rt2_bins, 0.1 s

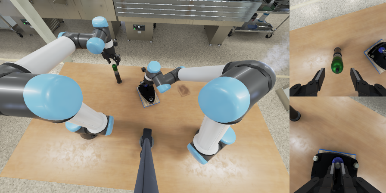R 446 36 87, 25 17 -95, 55 -84 0, 13. L 506 290 240, 1 0 -100, -26 -97 0, 60. Camera -95 5 846, 48 4 -88, 8 -100 0

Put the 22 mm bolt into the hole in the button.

0 128 128 127 128 128 128 235 128 128 128 128 128 128 76
